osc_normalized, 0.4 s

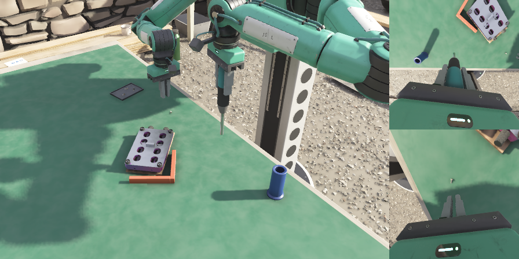R 392 -136 826, 0 0 -100, 100 -1 0, 9. L 420 231 1038, -1 0 -100, -16 -99 0, 34. Base. Camera 975 887 1527, -46 -66 -59, -82 57 0

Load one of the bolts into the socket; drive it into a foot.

[-0.043, 0.070, -0.111, -0.010, -0.008, -0.383, 0.83, 0.000, 0.000, 0.000, 0.000, 0.000, 0.000, 0.56, 0.000, 0.000, 0.000]
